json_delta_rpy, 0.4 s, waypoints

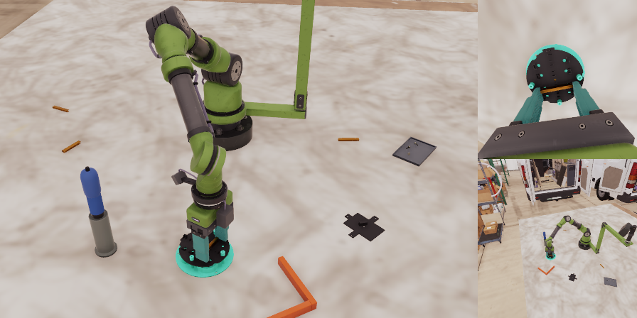R 479 53 43, 1 0 -100, -91 41 -1, 60. Camera 1184 208 787, -80 -11 -59, -13 99 0

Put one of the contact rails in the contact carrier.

{"arm": {"position": {"x": 0.2, "y": 0.1, "z": -4.5}, "grip": 0.53}}
